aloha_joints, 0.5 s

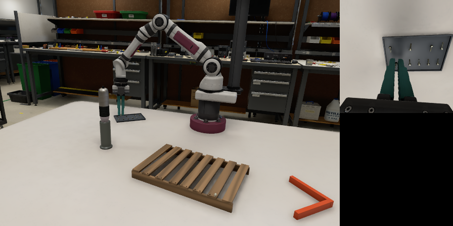R joints 87 47 93 -1 50 -139, 53 -433 35, 13 4 -99, -50 87 -3, 6. Camera 1126 136 428, -91 -27 -31, -29 96 3
[1.523, 0.826, 1.618, -0.023, 0.864, -2.424, 0.08]

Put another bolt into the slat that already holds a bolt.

[1.343, 0.704, 1.837, 0.347, 0.698, -2.039, 0.07]
